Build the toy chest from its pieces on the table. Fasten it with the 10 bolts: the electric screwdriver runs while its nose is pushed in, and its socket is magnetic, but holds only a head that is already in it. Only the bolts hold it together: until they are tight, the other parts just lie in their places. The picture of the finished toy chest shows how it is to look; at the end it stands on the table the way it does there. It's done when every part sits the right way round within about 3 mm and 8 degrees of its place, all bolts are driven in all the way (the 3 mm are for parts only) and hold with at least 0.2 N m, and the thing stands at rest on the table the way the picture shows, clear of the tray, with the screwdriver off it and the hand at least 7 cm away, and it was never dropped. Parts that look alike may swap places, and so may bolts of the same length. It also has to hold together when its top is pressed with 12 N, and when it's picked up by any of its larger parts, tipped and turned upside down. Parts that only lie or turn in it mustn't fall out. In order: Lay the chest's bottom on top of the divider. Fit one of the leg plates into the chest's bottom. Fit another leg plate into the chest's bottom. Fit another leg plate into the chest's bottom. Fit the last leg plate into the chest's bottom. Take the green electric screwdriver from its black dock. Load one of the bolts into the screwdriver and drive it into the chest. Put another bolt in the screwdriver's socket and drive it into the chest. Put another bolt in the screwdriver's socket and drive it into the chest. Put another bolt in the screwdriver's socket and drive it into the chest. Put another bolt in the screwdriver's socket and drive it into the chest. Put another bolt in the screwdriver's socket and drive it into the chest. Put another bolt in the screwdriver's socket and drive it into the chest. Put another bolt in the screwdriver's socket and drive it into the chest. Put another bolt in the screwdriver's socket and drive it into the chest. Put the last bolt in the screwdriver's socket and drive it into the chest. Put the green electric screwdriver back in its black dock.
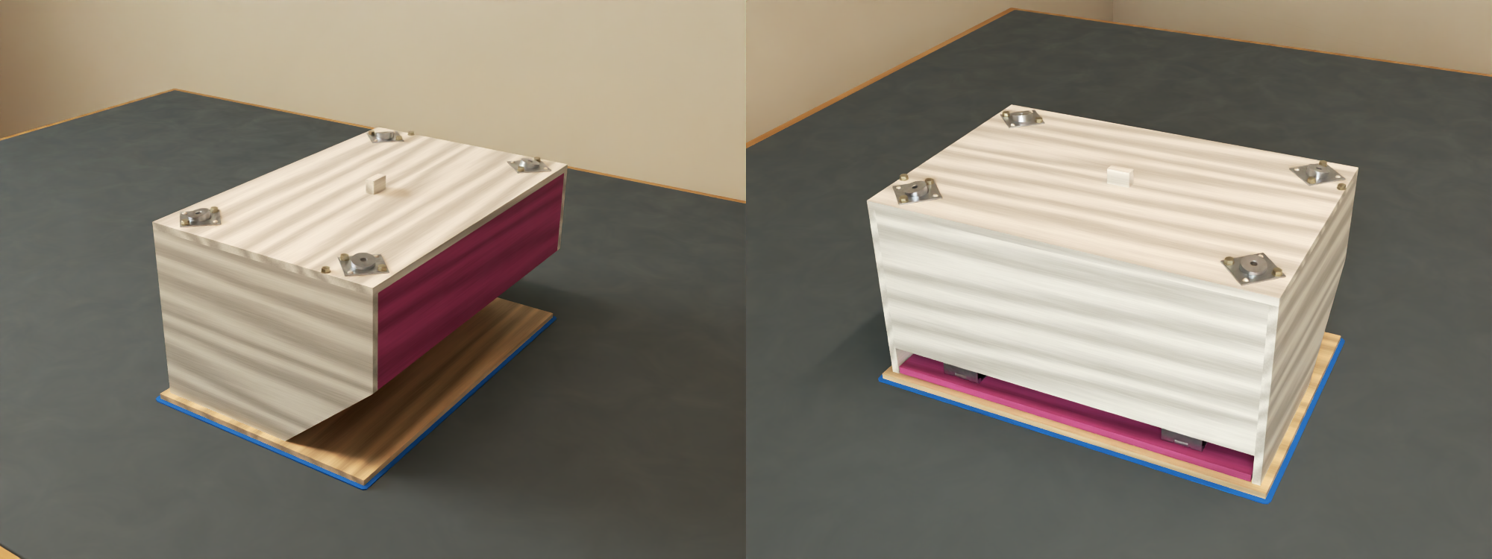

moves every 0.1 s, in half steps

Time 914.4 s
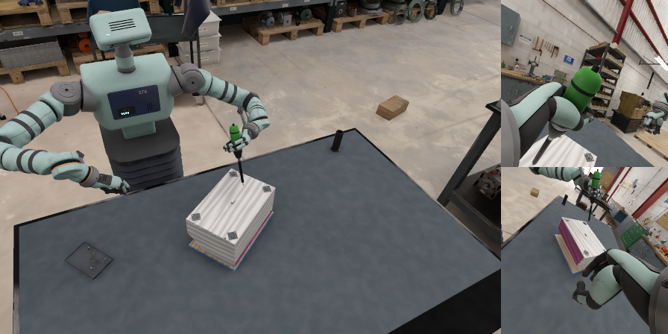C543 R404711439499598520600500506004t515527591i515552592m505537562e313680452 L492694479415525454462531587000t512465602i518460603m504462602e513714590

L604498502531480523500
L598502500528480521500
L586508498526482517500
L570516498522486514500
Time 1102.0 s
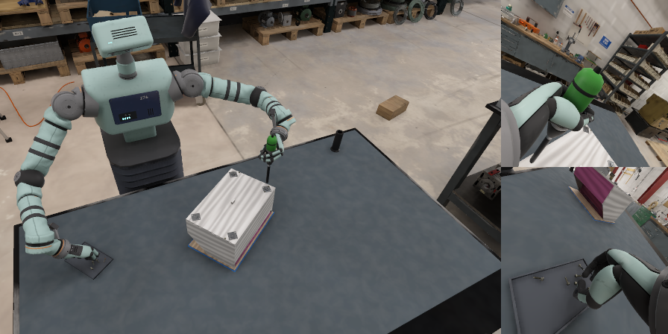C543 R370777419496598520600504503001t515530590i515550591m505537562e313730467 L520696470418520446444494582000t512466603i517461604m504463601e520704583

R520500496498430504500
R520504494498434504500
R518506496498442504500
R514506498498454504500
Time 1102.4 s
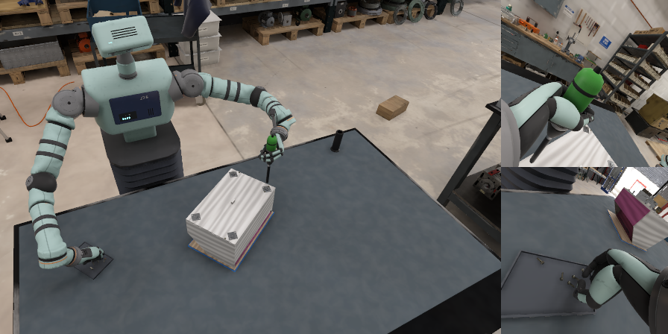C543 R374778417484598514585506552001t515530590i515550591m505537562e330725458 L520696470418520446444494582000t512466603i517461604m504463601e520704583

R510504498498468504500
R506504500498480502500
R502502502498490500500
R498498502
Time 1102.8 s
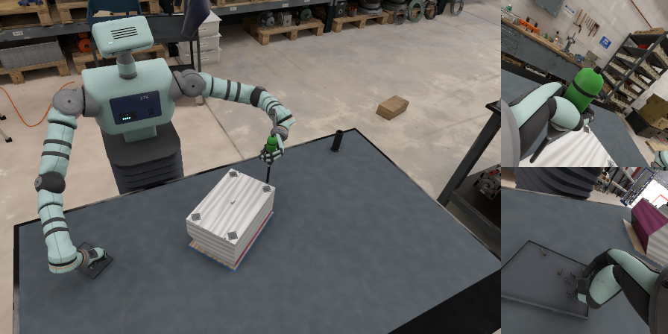C543 R376780416480598509571508570001t515530590i515550591m505537562e338723457 L521696470418520446444494582000t512466603i517461604m504463601e520704583

hold
hold
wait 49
R496494502
R496490502500504500500
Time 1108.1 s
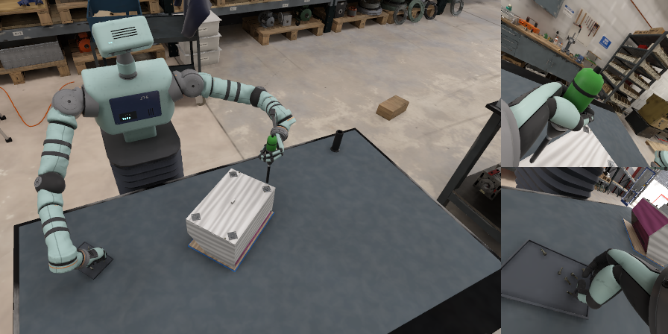C543 R376780416480598509571508570001t515530590i515550591m505537562e337723457 L521696470418520446444494582000t512466603i517461604m504463601e520704583

R494486504500512500500
R490486504500524498500
R484486506502538498500
R482488506502552496500
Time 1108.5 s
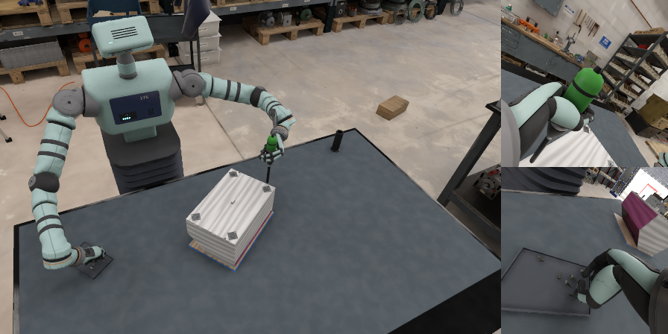C543 R374777417482598513583508556001t515530590i515550591m505537562e330724458 L521696470418520446444494583000t512466603i517461604m504463601e520704583

R480492506502562496500e437528533
R478494508502568494500
R476496509502570494500
R476498509500570494500
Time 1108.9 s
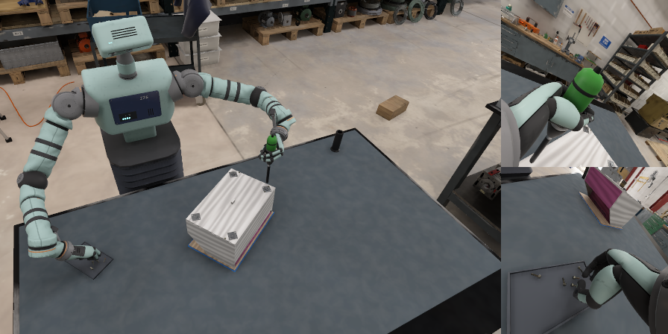C543 R371776418493598520600505509001t515530590i515550591m505537562e314730467 L520695470418520446444494583000t512466603i517461604m504463601e520704583

R476502511500568494500
R476506511500568494500
R478508508498562496500
R482508508498550496500
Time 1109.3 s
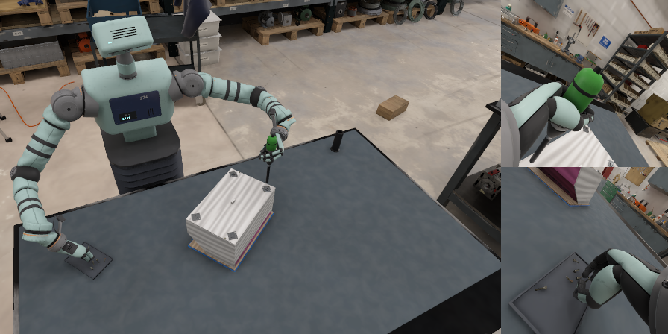C543 R366778419507598519591502459001t515530590i515550591m505537562e301735480 L520695470418520446444494583000t512466603i517461604m504463601e520704583

R486508508498538496500e485520538
R490506506500526498500
R494504504500514500500
hold
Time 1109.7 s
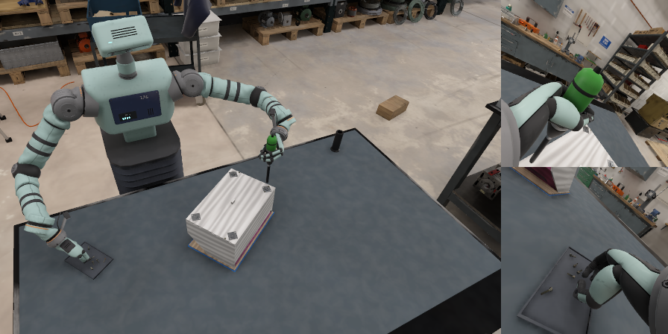C543 R365779420512598516580500440001t515530590i515550591m505537562e298738486 L520696470418520446444494583000t512466603i517461604m504463601e520704583

hold
hold
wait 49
R498496502
R500492500500496500500
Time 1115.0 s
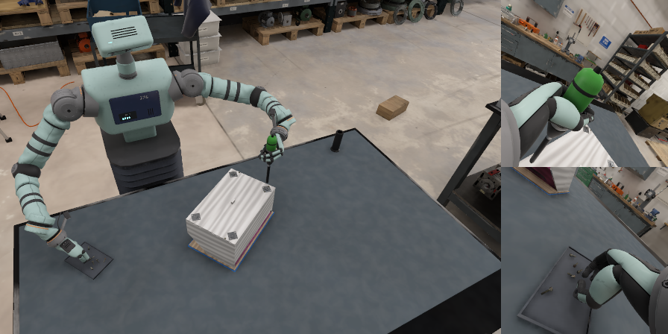C543 R365779420512598516580500441001t515530590i515550591m505537562e298738486 L520696470418520446444494582000t512466603i517461604m504463601e520704583

R502488500500488500500
R504484498500476500500
R508484496500464502500
R512488496502452502500
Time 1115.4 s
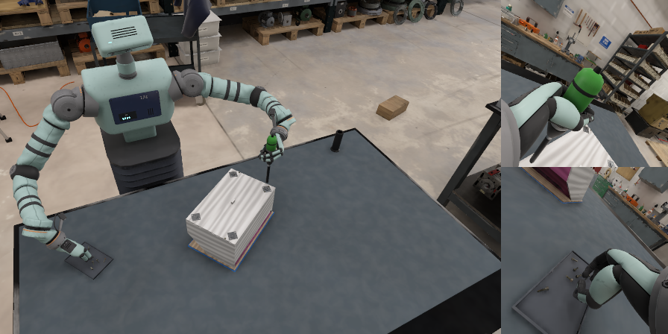C543 R366777420507598519591501460001t515530590i515550591m505537562e300735481 L520695470418520446444494582000t512466603i517461604m504463601e520704583

R516492496502440504500
R518492494500432504500
R518494492500430504500
R518498494500430504500
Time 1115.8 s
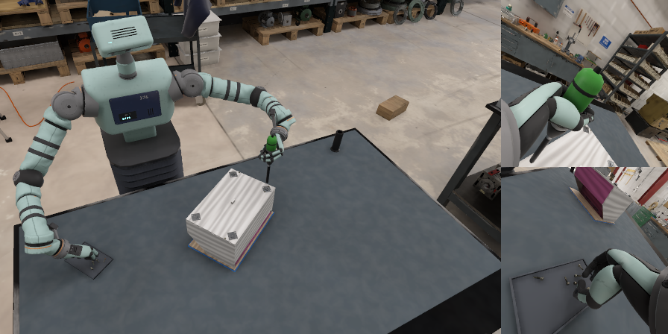C543 R370777418494598520599504510001t515530590i515550591m505537562e311730469 L520696470418520446444494582000t512466603i517461604m504463601e520704583

R518500496500432504500
R520502496498434504500
R520504496498438504500
R516506498498448504500
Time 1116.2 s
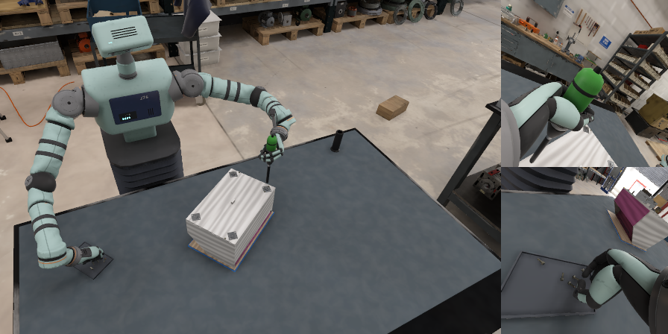C543 R374778417484598514583506556001t515530590i515550591m505537562e328725459 L521696470418520446444494582000t512466603i517461604m504463601e520704583

R512506498498460504500
R506504500498474502500
R502500500498486502500
hold
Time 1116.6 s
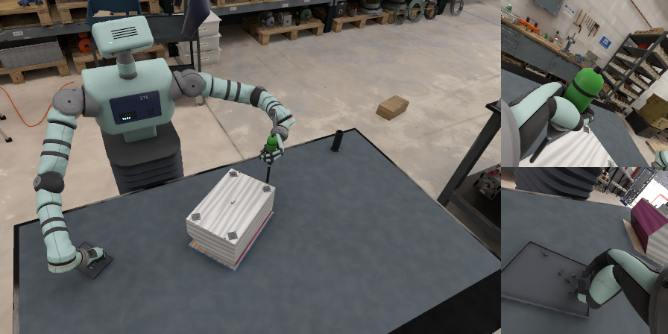C543 R375779416480597510572508569001t515530590i515550591m505537562e337722456 L521696470418520446444494582000t512466603i517461604m504463601e520704583

R498498502
hold
hold
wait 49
R496492502500502500500
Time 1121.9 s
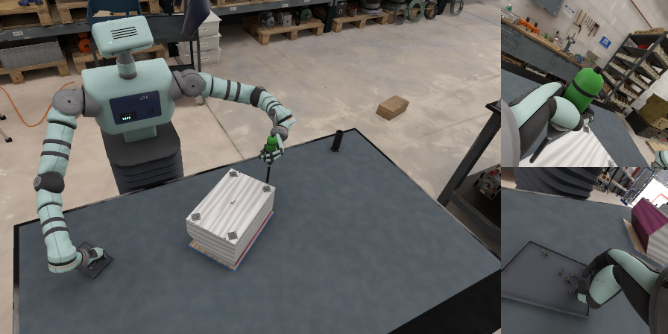C543 R375780416480597510572508569001t515530590i515550591m505537562e337722456 L521696470418520446444494582000t512466603i517461604m504463601e520704583

R494488502500508500500
R492486504500518498500
R490486506500530496500
R484490506502546496500
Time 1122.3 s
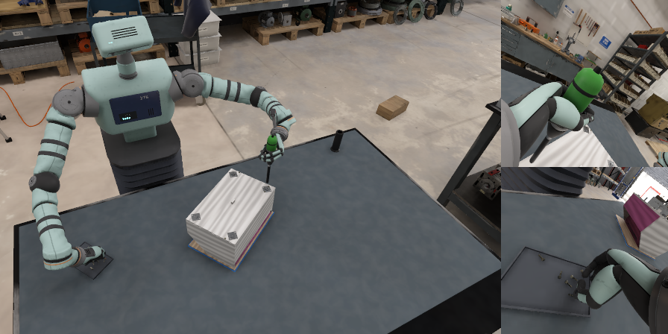C543 R375778417481598511578508562001t515530590i515550591m505537562e331724458 L521696470418520446444494583000t512466603i517461604m504463601e520704583

R480492508502558496500
R478494508502564496500
R476496509502568496500e433530545
R476498509500570494500
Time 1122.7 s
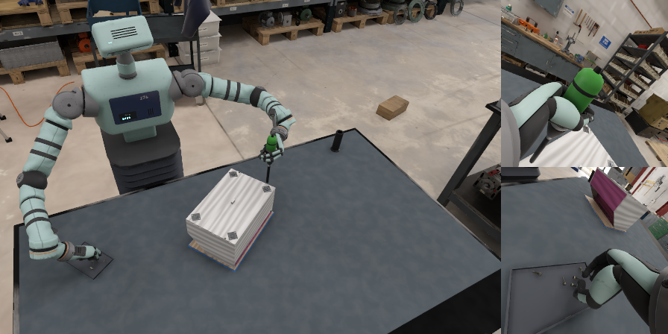C543 R371776418492598519599505515001t515530590i515550591m505537562e315729466 L520695470418520446444494583000t512466603i517461604m504463601e520704583

R476500509500570494500
R478504510500568494500
R478506510498564494500
R480506508498554496500
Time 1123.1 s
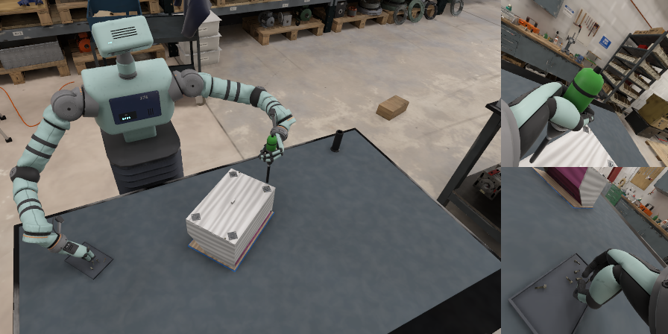C543 R367778419506598519593502464001t515530590i515550591m505537562e302734478 L520695470418520446444494583000t512466603i517461604m504463601e520704583

R484508508500542496500
R490508506500528496500
R492504504498518498500
hold
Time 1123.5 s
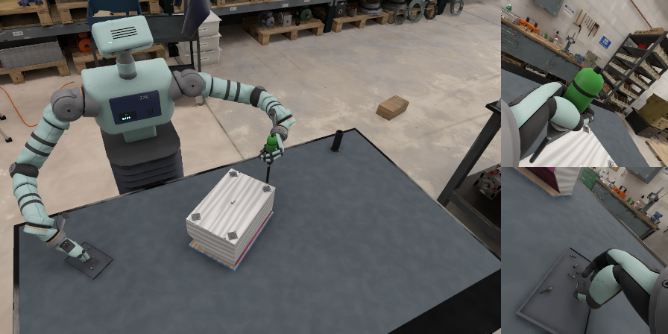C543 R364779420512598516582499442001t515530590i515550591m505537562e297736485 L520696470418520446444494583000t512466603i517461604m504463601e520704583

hold
R498498502500500500500
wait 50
R500494500500498500500
R500490500500494500500
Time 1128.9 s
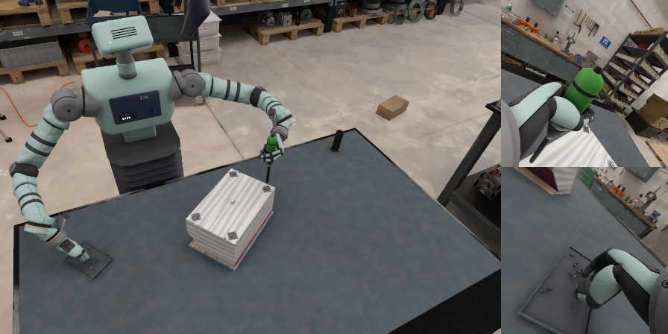C543 R364779420512598516582500442001t515530590i515550591m505537562e297736485 L520695470418520446444494582000t512466603i517461604m504463601e520704583

R502488498500486500500
R506486498500474502500
R510488498502460502500
R514490496502448504500e541488453
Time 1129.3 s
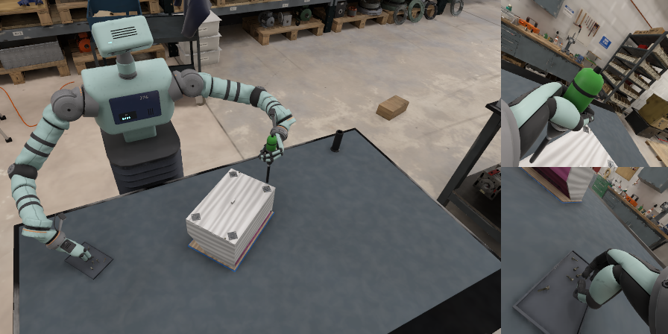C543 R366777420507598519591501459001t515530590i515550591m505537562e300734479 L520695470418520446444494582000t512466603i517461604m504463601e520704583

R518492494500438504500
R520494496500434504500
R520496496500432504500
R518496494500430504500
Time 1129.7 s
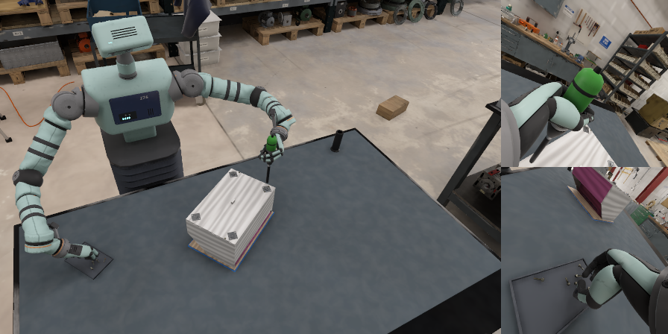C543 R370777419495598520600504508001t515530590i515550591m505537562e312730468 L520696470418520446444494582000t512466603i517461604m504463601e520704583

R518498494500432506500
R518504496498436506500
R516506496498442504500
R514506496498452502500
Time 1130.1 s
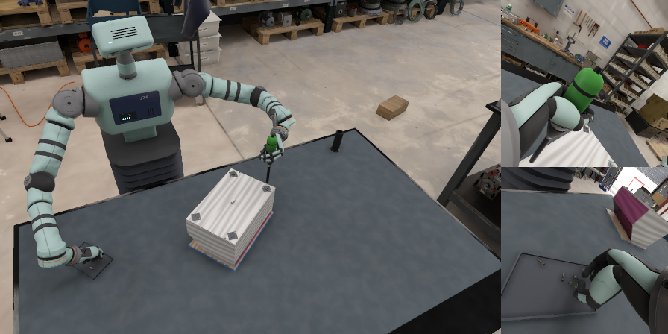C543 R373778417483598514584506554001t515530590i515550591m505537562e329724459 L521696470418520446444494582000t512466603i517461604m504463601e520704583

R510504498498466502500
R506502500498478502500
R502500502498490502500
hold
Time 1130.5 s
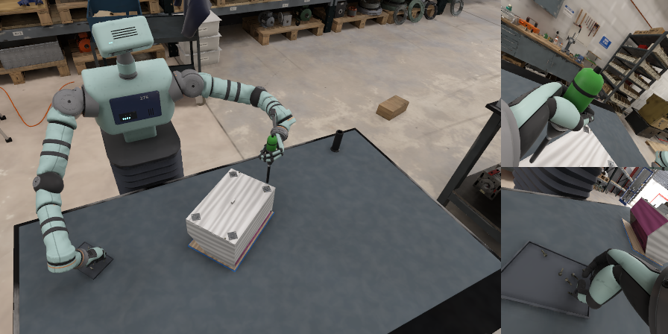C543 R375779416480597510572508569001t515530590i515550591m505537562e336722457 L521696470418520446444494582000t512466603i517461604m504463601e520704583

hold
R496496502500500500500
hold
hold
hold
hold
hold
R498498502
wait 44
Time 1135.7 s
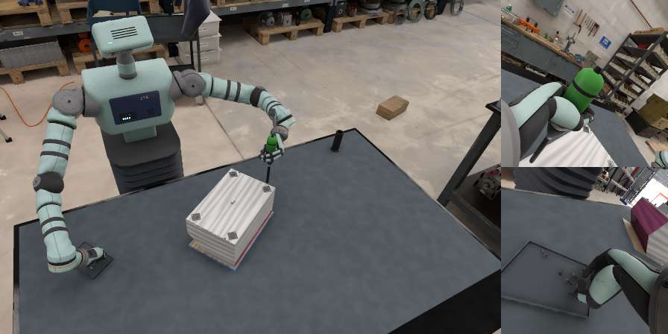C543 R375780416480597510572508569001t515530590i515550591m505537562e336722457 L521696470418520446444494582000t512466603i517461604m504463601e520704583

R498494502
R496490502500504500500
R494488504500512498500
R492488504500522498500
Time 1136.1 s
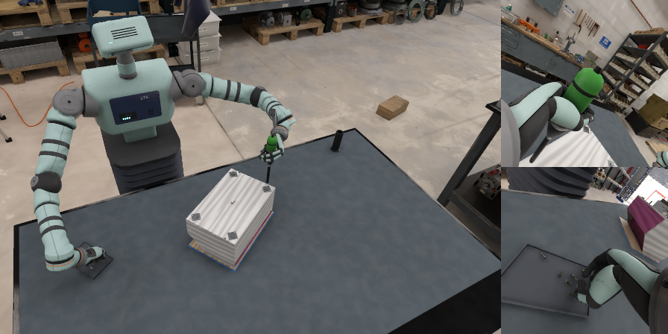C543 R375778417480598510575508566001t515530590i515550591m505537562e334723457 L521696470418520446444494583000t512466603i517461604m504463601e520704583

R488488504502536498500
R484490504502550496500
R480492506502558496500
R478494508502566496500
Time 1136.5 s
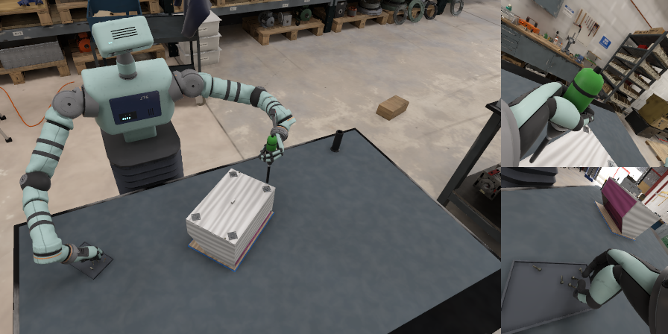C543 R372777417488598518595506530001t515530590i515550591m505537562e322726461 L521696470418520446444494583000t512466603i517461604m504463601e520704583

R476498509500570494500
R476500511500570494500
R476502511500568494500e441528557
R478504510500566494500
